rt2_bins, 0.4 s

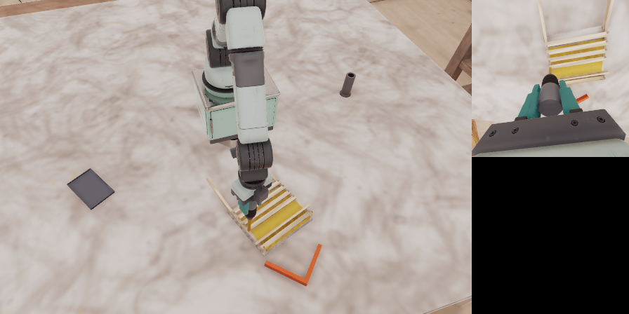R 449 -96 192, -1 0 -100, -36 93 1, 36. Camera 901 -280 1010, -59 19 -78, 30 95 0

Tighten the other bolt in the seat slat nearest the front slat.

0 127 130 133 128 128 128 254
